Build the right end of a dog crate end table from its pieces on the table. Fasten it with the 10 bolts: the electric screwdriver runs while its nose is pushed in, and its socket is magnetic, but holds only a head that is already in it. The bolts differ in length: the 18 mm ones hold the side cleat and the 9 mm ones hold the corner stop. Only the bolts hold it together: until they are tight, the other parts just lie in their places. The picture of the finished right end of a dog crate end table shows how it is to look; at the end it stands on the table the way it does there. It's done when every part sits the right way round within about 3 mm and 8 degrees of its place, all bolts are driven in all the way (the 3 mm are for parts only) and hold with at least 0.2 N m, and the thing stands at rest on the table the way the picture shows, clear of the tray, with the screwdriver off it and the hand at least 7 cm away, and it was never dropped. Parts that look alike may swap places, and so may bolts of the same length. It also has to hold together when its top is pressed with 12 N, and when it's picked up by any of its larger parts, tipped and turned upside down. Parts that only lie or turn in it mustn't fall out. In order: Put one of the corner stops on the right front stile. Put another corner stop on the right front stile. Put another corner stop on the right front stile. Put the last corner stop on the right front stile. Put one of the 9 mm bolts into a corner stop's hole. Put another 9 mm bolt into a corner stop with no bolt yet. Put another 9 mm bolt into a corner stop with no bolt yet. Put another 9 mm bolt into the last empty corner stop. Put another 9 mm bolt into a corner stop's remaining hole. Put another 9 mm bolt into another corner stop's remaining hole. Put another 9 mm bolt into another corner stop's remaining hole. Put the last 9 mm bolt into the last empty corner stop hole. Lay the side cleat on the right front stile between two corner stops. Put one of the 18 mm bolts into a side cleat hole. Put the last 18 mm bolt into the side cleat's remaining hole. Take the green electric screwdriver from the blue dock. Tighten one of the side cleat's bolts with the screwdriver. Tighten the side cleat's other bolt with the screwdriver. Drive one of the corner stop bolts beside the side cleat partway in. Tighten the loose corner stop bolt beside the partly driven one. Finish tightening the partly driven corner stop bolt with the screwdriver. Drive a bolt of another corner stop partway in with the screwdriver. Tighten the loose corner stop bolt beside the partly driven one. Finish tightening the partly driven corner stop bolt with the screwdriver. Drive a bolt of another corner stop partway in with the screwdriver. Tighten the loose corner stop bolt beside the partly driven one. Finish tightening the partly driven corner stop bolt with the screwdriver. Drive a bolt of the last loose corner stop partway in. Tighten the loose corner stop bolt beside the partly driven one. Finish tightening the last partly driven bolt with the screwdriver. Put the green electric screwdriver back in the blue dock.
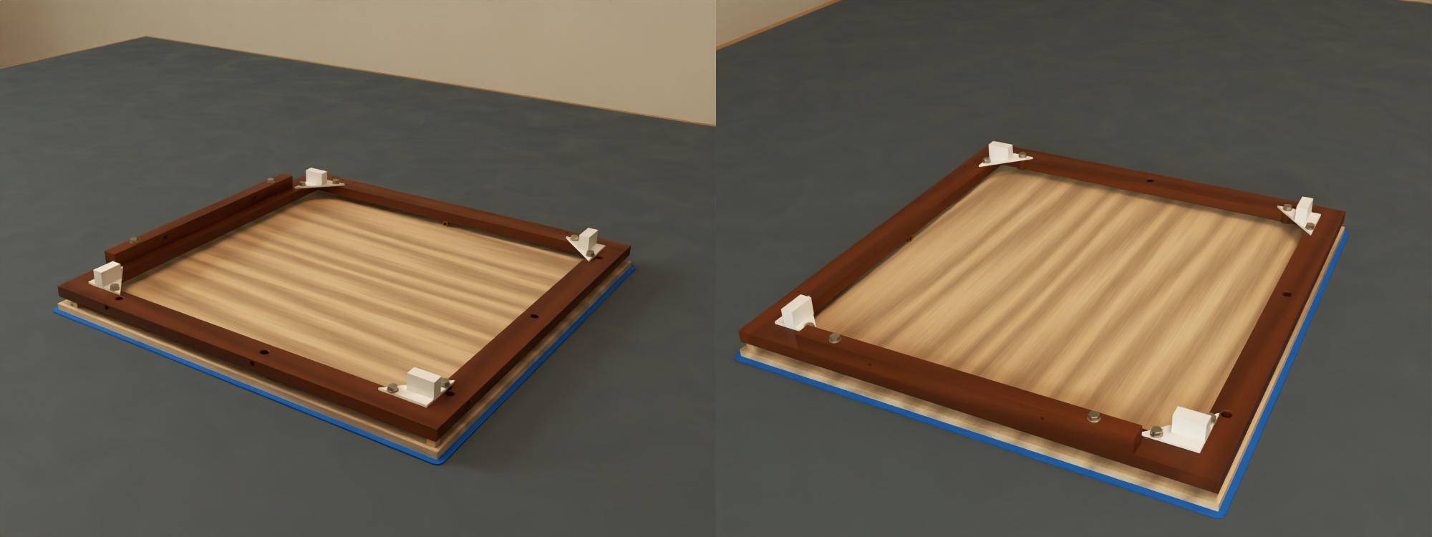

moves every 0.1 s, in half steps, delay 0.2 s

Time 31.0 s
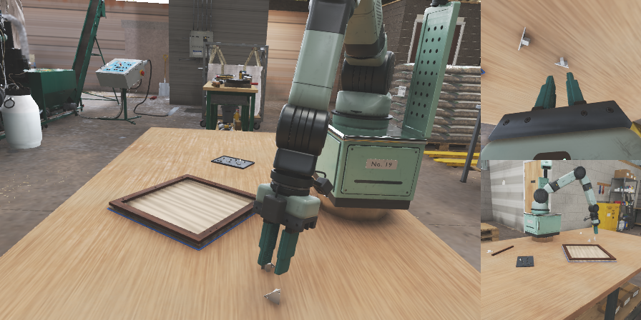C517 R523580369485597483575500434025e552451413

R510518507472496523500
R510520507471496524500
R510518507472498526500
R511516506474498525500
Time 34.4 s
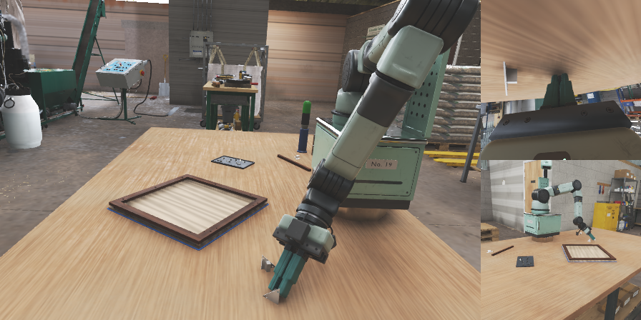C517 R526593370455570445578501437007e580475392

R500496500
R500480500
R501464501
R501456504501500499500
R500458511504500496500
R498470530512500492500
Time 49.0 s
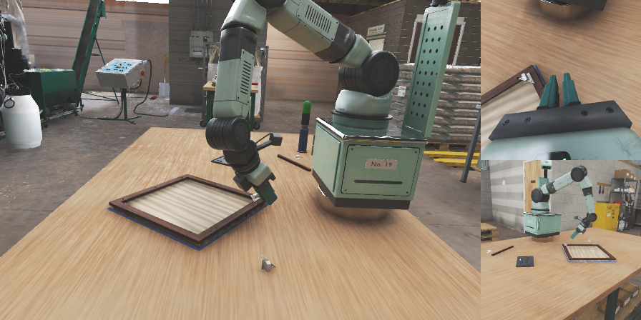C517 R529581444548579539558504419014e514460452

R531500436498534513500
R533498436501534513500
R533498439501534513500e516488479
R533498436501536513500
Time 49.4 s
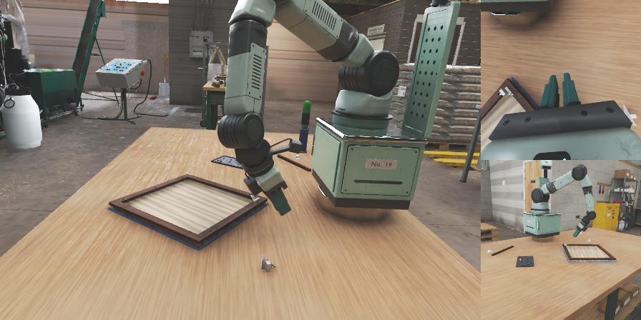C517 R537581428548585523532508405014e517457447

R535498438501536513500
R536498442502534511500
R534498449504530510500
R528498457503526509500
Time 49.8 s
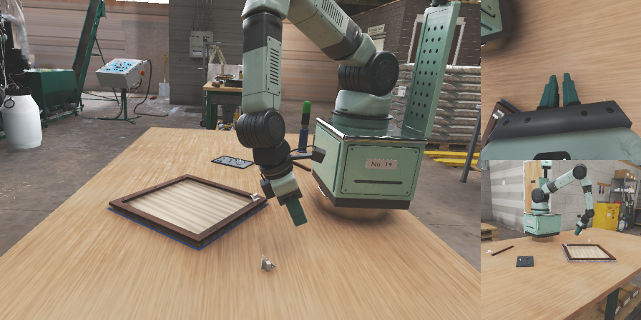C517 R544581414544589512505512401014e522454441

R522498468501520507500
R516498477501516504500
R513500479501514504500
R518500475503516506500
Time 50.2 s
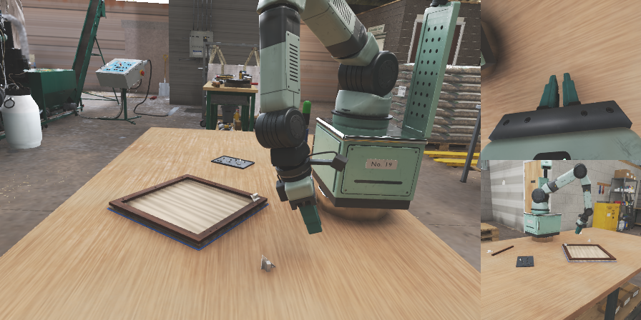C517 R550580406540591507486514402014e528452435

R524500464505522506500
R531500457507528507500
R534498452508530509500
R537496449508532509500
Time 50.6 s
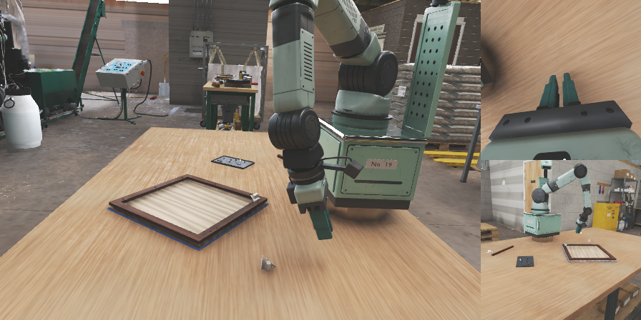C517 R554580399537593504471516406014e533451430

R536496445508534509500
R537496443510534507500
R535496443510534507500
R535496443510534507500
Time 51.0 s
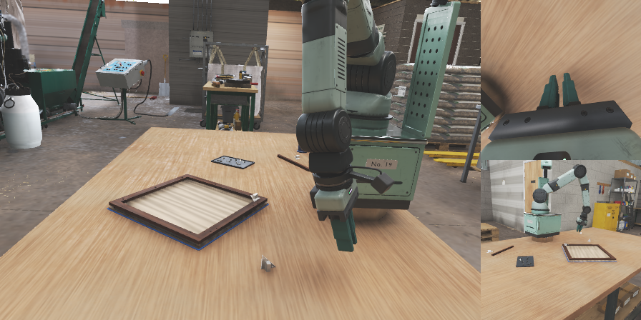C517 R562580388532595502448519417014e544449420

R534496446511534506500
R539498445513534505500
R539500445511534503500
R537500446511534503500
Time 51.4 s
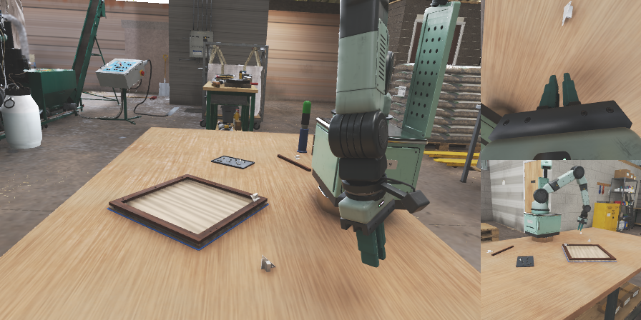C517 R570579375528596502427523436014e557449412

R536498445513534502500
R536498445513534502500
R534498446511532500500
R528498454510528499500
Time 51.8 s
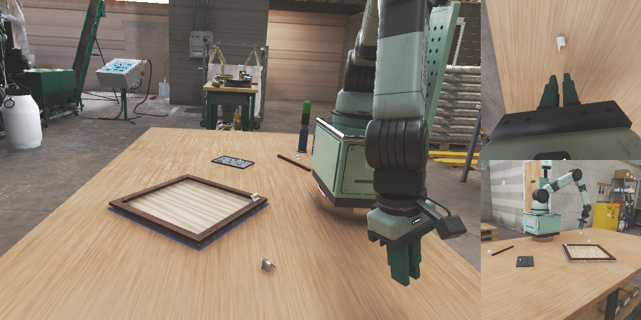C517 R577579365527596504414526456014e570452404

R521498464508522500500
R515500478506514500500
R506498489
hold
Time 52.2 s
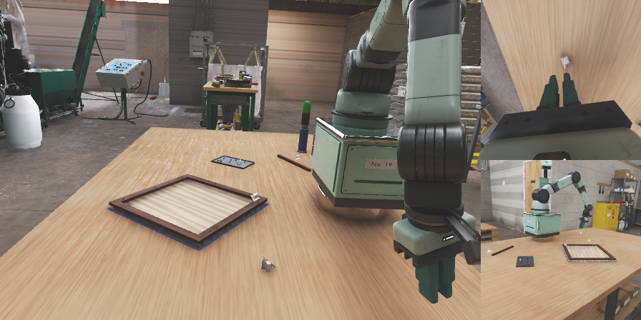C517 R584578354528596507407528478014e578457400

R500500500
hold
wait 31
R499506496500498494500
R497512494502492490500
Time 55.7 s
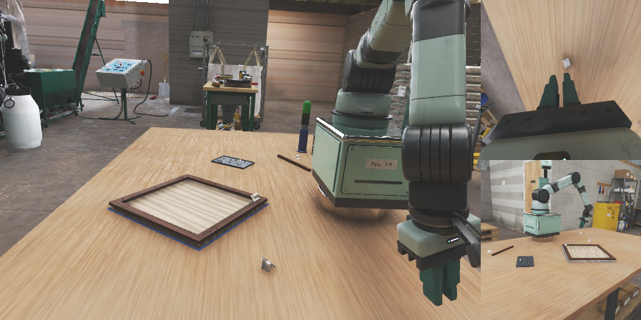C517 R585578353528596506406529480014e579458399

R496520490505486482500
R496528487508480476500
R493532487508478473500
R496530487508478476500
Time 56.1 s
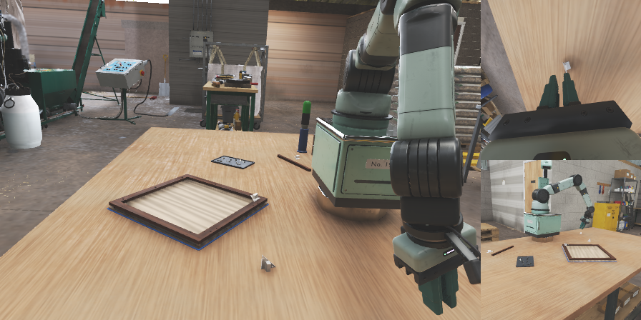C517 R584580352535593510410536475014e575463398

R497528491506484480500
R506526500505492487500
R510526505502496496500
R517526506
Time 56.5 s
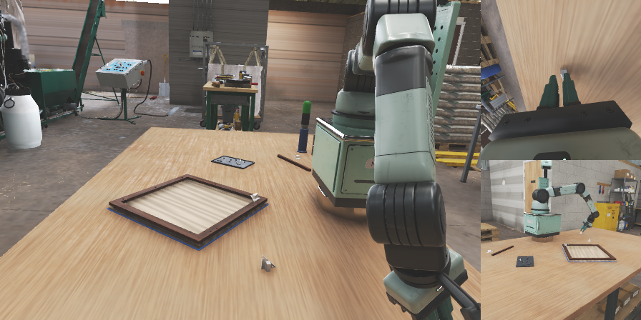C517 R584588350549585522423553465014e567479394

R513518505500500500500
hold
hold
R500500500500500500486
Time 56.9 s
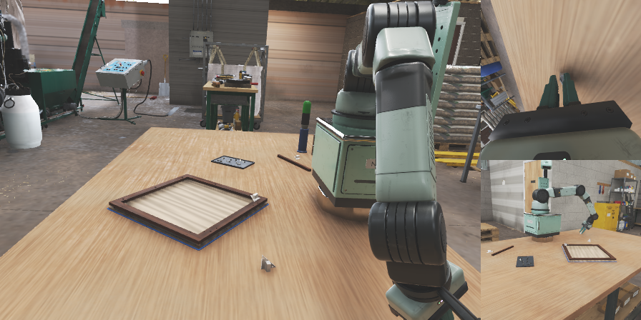C517 R586592351549584523424555464014e568484393

hold
hold
hold
hold
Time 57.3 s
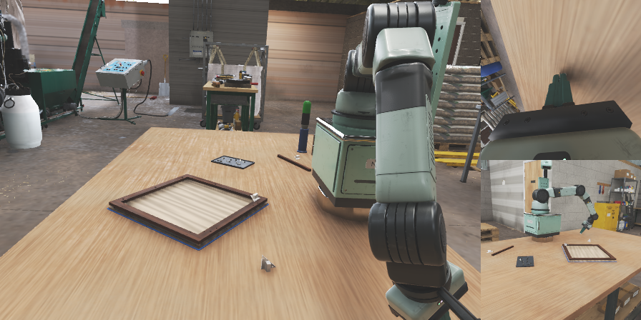C517 R586592351549584523424555464002e568484393

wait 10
R500490500499498501500
R500476500497498506500
R500480500492494515500
R498496504489488524500
R498504504485486528500
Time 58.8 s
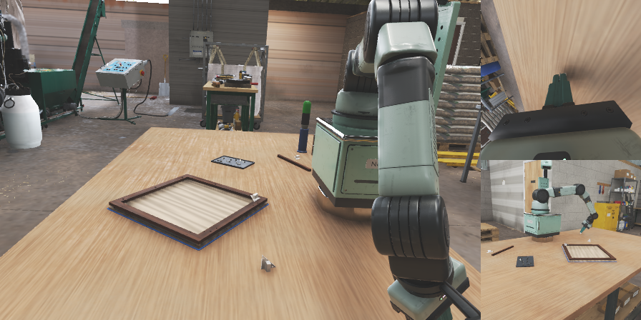C517 R586590351548585523424553463001e568481393

R497504503482486530500
R497504503480486532500
R498502504482486530500
R498502504481484529500
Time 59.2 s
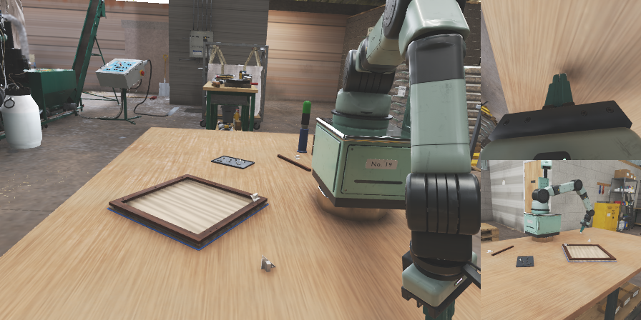C517 R586590351528595516419532451001e578472394

R499504501479484528500
R500504500478486529500
R500500500478486529500
R500500500476486527500
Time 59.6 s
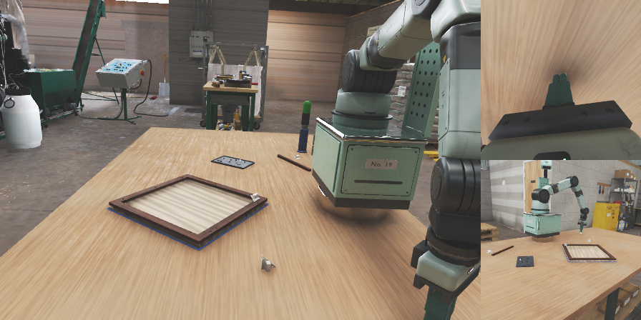C517 R585591352505600504421506439001e590464395

R500502500476486527500
R500502500476486525500
R500500500480488519500
hold
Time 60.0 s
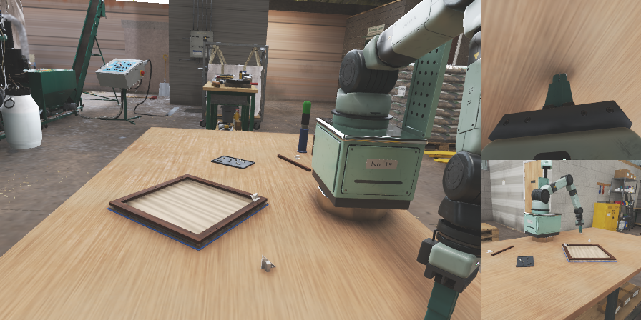C517 R585591352485598486429479432001e606462398

hold
R500500500501500501500
hold
hold
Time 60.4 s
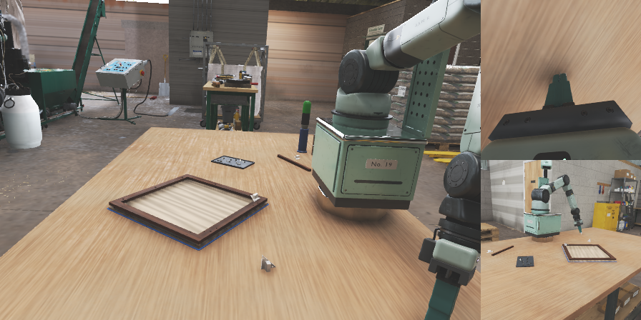C517 R585591352478595476435467431001e614462399

hold
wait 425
R487498504
R466494510499500501500
R441490519496500504500
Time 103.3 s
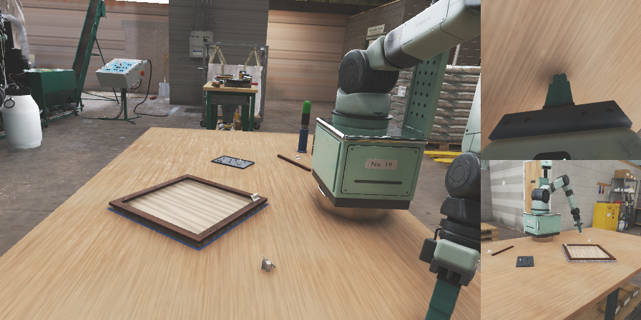C517 R585591352478595476436467431001e614462399

R420490525494500505500
R406490531491500508500
R401490532490500510500
R400492533488500511500e452498495
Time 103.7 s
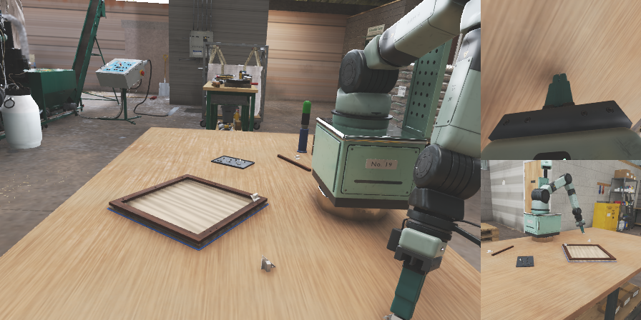C517 R570589356474593473437463432001e607460399

R398496532485500514500
R395498535484500515500
R397498533482500519500
R401500532481500521500
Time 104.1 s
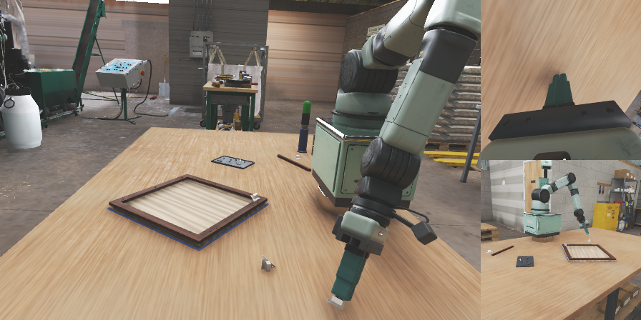C517 R548587363466587464441451436001e595459398

R401498529478502520500e464546482
R401500529475502523500
R407502526475500523500
R423502523478500520500e464564485
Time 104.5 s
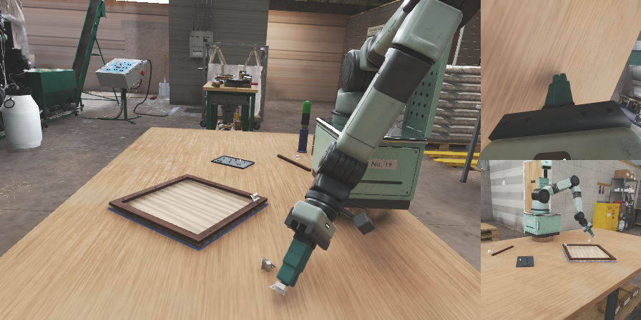C517 R526587370454574452449433446001e586466395

R439504516482500519500
R460510510488500514500
R480520505
R494524500
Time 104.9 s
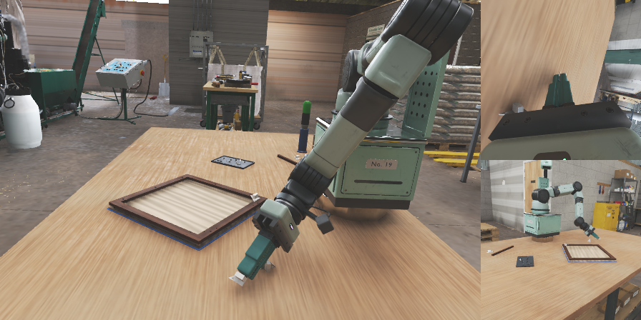C517 R510588374444559442460419456001e578479391

R500522500
R501514499
R501506499
hold
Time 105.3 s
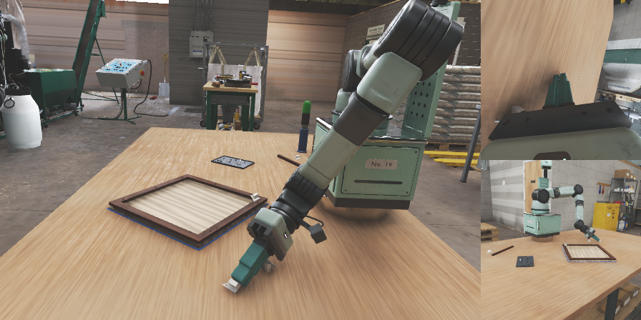C517 R509592375443557441461418457001e575486390

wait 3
R500500500500500500514
R500498500500500500506
R501498501
R507500507
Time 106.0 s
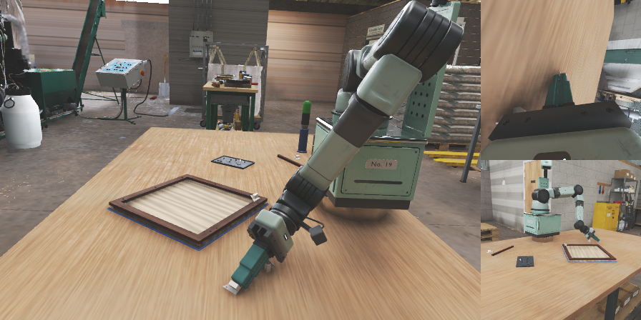C517 R509593374443557441461418457001e575486390

R511502512e510506496
R512500513
R512498513
R514492515
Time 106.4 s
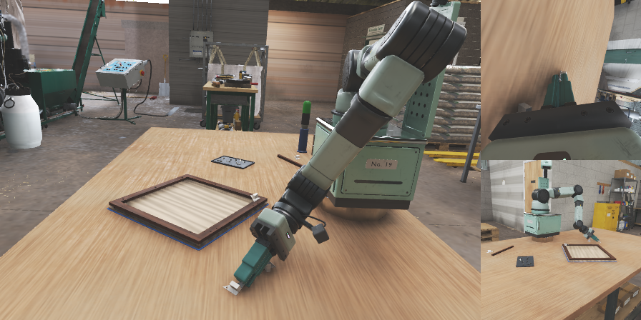C517 R511592376443557441462418457005e576487390

R512488513
hold
hold
hold
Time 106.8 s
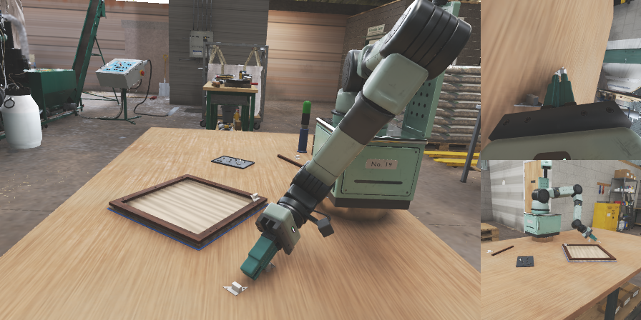C517 R513591379443557441461418457005e578485390

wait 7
R500500500500500500519
R493498501503502500500
R481496504510506499500
R470494506520512498500
R459490506526516498500e507464507
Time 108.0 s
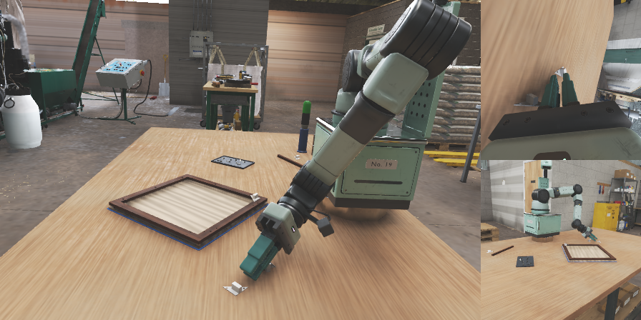C517 R513590379443558442461418457018e578485390

R456490508528516495500
R457492510530516491500
R466498510529514487500
R473502509529512484500
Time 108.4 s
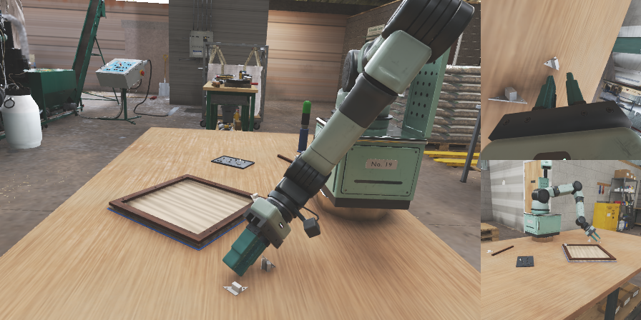C517 R505589380439568459455428448024e578478392

R483502505525510482500
R490502504518508484500
R496502501513504488500
R499502501510502488500
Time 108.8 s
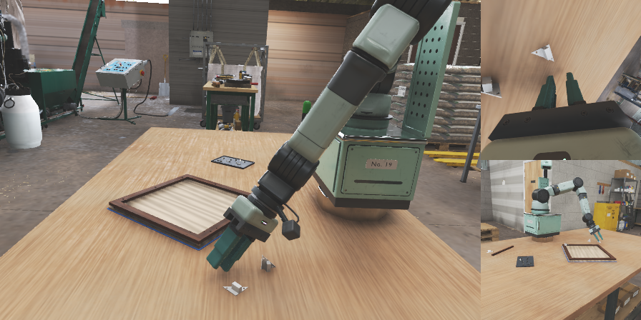C517 R499589382445581480442445439024e572471395

R501502499512502483500
R503504497513502479500
R504502493514500474500
R510500490514498468500
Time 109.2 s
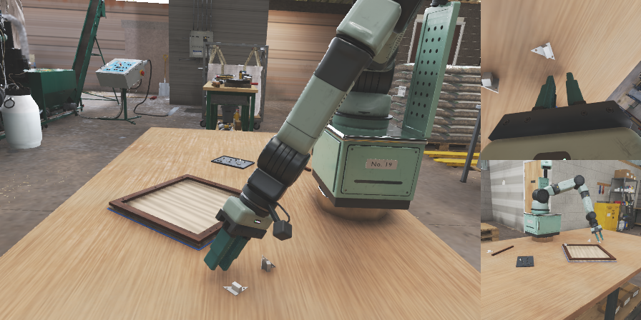C517 R498590383453588489435458436024e564467399

R515490486511496465500
R518480484508494465500
R519468482504492466500e429482558
R520460484503490468500
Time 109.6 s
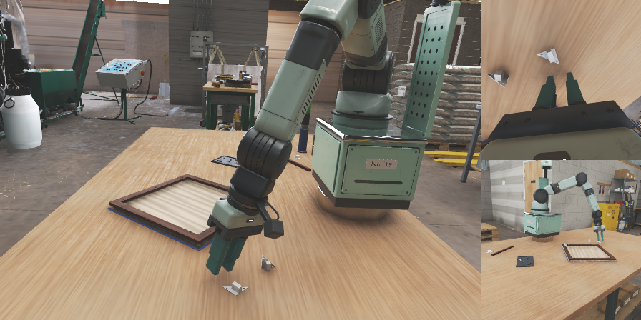C517 R501589381474597498429480432024e549463408

R516480488501492475500
R510512490501496483500
R507522496
hold
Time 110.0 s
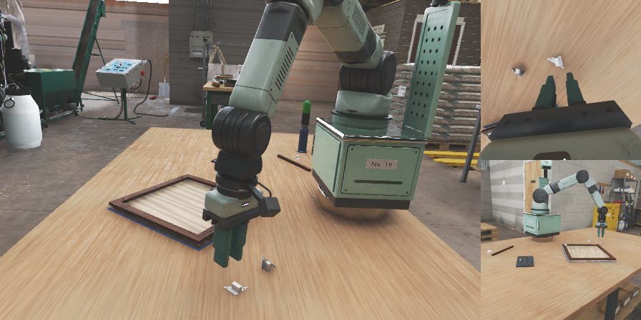C517 R504583377496600500431497428024e537460418

R500502500
R500502500
hold
hold
hold
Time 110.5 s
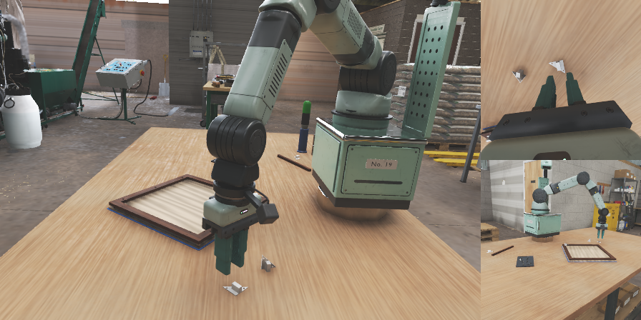C517 R505586377500600500431500427024e535463418

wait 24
R500502500
R503514497500498500500
R507526496
R507528496501498499500
R504524496
R501524499
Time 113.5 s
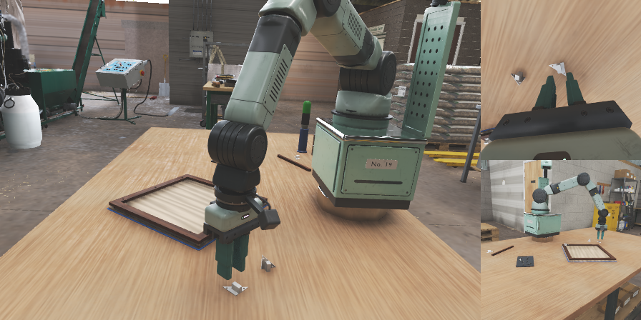C517 R506589376500600500432500427024e535465417

R500522500
R499514501
hold
hold
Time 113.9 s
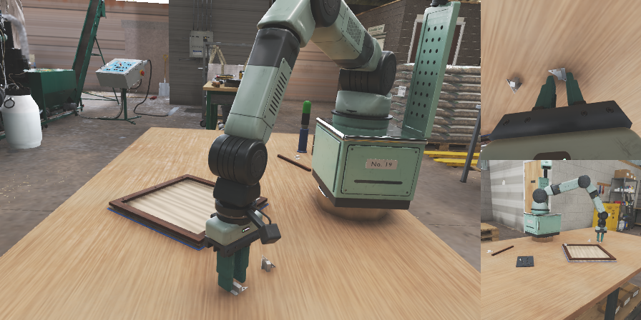C517 R507594376500600501432501426024e534469415

R500498500499500501476
hold
hold
hold
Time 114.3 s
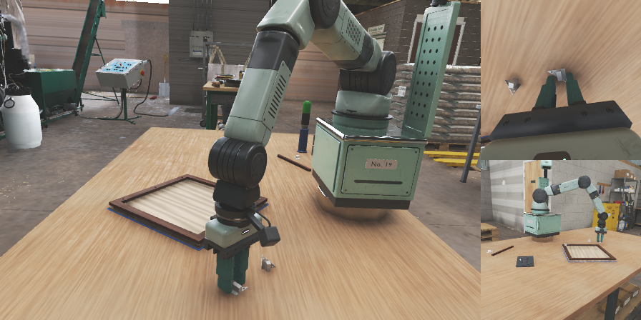C517 R506595376500600500432500426024e534470415

hold
hold
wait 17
R500490500
R500474500
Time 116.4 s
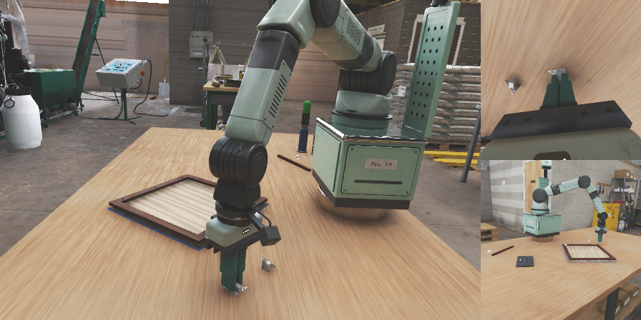C517 R506595376500600500432500426007e534469415

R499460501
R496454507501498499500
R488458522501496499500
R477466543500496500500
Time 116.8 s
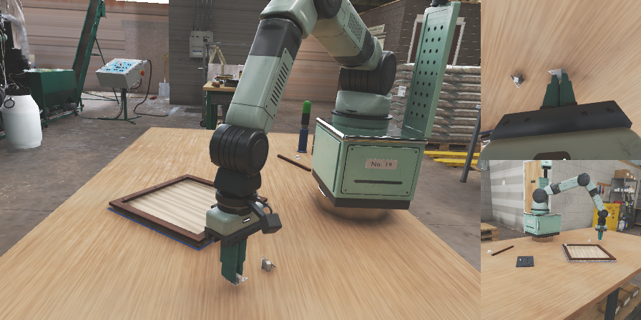C517 R506588376500600500433500426007e535465416

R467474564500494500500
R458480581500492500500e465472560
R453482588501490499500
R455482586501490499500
